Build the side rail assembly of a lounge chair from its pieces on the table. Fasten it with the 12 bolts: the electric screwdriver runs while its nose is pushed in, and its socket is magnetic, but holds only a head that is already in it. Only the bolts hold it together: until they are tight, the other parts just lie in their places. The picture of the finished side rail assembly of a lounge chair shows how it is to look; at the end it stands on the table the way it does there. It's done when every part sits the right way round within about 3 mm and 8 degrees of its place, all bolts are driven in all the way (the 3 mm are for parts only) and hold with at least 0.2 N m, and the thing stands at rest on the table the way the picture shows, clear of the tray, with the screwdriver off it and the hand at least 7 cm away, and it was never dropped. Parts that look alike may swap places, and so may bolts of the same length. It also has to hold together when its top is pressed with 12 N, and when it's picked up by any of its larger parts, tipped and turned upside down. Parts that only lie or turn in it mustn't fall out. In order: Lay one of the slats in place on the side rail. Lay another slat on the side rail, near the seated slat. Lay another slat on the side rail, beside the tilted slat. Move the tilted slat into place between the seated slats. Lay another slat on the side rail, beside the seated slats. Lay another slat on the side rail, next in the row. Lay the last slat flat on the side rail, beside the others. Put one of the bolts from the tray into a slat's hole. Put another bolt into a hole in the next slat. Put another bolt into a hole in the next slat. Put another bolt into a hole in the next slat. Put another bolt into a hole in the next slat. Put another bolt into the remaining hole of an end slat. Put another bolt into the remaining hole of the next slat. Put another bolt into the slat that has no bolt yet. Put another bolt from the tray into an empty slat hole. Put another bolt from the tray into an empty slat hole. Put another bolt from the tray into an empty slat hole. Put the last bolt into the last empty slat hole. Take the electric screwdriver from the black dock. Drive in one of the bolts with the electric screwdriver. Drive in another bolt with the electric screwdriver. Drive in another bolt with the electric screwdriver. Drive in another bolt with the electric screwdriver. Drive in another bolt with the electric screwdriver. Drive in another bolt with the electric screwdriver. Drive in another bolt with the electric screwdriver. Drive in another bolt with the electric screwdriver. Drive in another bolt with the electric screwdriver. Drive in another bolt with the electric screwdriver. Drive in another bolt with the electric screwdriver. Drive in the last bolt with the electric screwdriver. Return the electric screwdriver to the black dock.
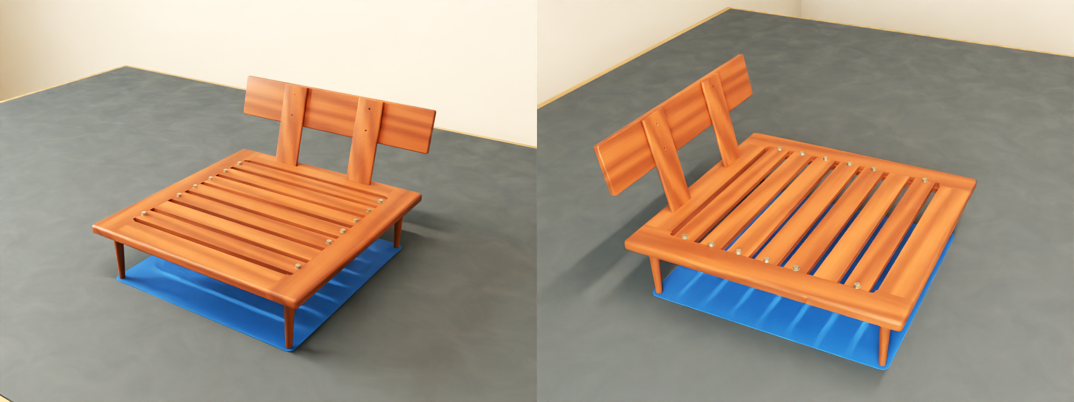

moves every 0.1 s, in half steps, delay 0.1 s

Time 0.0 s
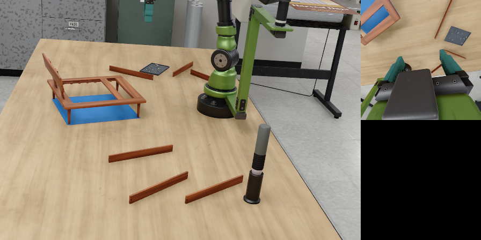C523 R481609760500600500488500599094e548553719

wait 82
R499500503
R497500508500504500500
R495516521500508500460
R490544534500512500460
R490570541500514500460
R490586546500518500500
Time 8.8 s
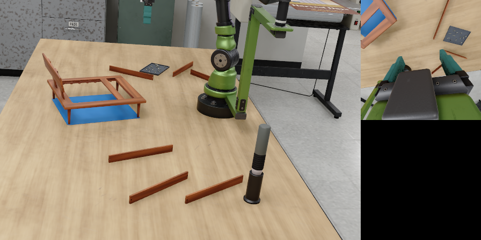C523 R480616766500600500495500600094e543554723

R488596547500520500460
R485600546501522502463
R486600548501522502500
R489598548500522500500
R485594550500520500500
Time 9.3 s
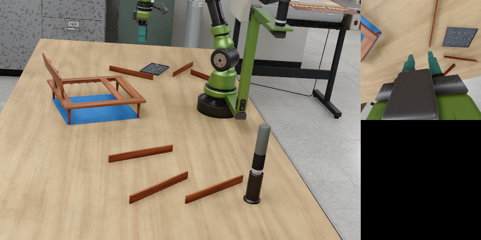C523 R477642778500600500514500599036e531560732

R480588553501520502500
R482588552501520502500
R488590551503520501500
R494584541503516501500
R498574523500510500500
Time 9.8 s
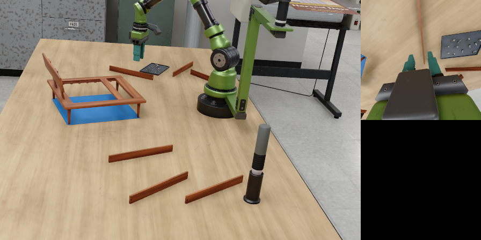C523 R473667792500600500533499594036e518572744

R503558514500506500500
R506538512
R508522516
R506510517
R505502513
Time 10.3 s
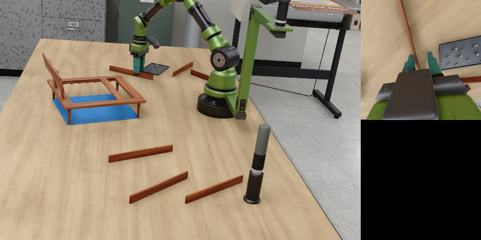C523 R474679797500600500536500593036e515577749

hold
R501500502
hold
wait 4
R498504496
R492510488501500502500
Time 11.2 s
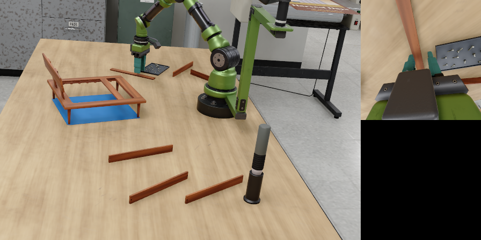C523 R475679798500600500536499593036e515577749

R491516487
R495516491
R498512496
hold
hold
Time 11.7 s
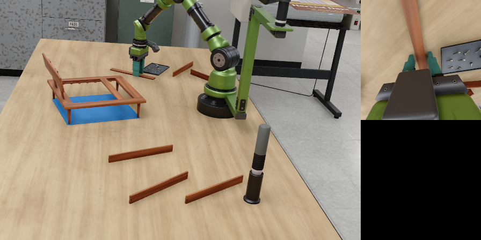C523 R473682796500600501536499593036e514578749

hold
hold
hold
hold
hold
R500500500500500500464
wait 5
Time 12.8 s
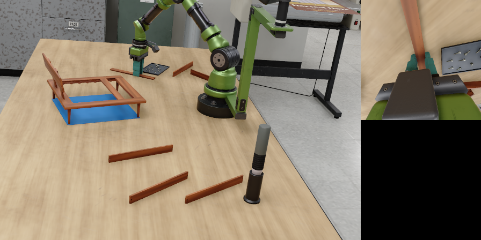C523 R473682796500600501536499593023e514578749

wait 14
R500498500
R499484498500502500500
R500466496499504498500
R500448478499508498500
R497434454500512500500
R497432432500516500500
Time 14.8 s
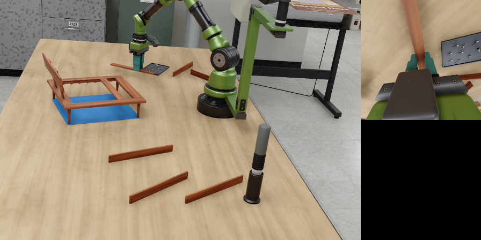C523 R473672791500600501542499591023e517571743

R497438419499518498500
R495450406499520498500
R493460398497522499500
R492466396497522499500
R492468396499520498500
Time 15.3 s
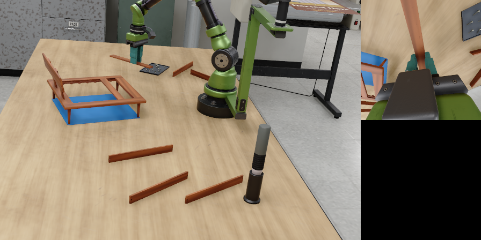C523 R471658765500600500558500581023e525561726

R491474395499520498500
R490482393497522499500
R492486392497522499500
R492486392497522499500
R492488392499522498500
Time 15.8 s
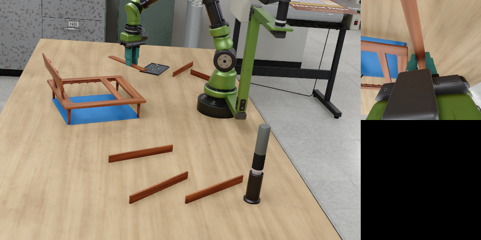C523 R469653736501600499573500568023e532556716

R491490390499522498500
R494494391497520499500
R498498395497520499500
R497506396498520501500
R491516399500520500500
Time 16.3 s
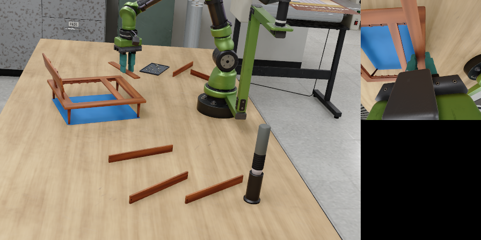C523 R467652706501600498585500552023e534556709

R490528418500516500500
R492538441497512499500
R496536471498508501500
R498526492498504501500
R500514500
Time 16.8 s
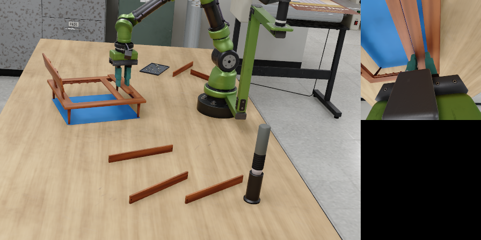C523 R465660693501600497590500543023e528559704

hold
hold
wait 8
R500502500
R500506500
R501512502
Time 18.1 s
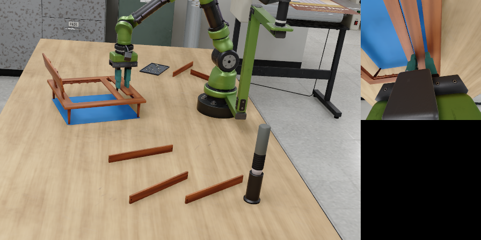C523 R465661693501600497590500543023e528559704

R499512503
R498510501
R498504501
hold
R497500504
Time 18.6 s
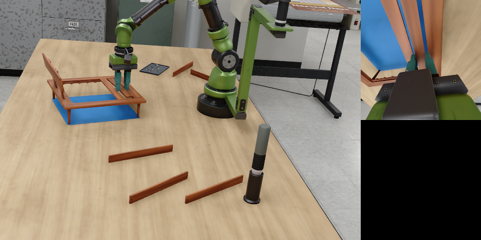C523 R465663694501600497590500543023e526559704

R498502505502500499500
R500502504503500501500
R500500504
R500500504503502501500
hold
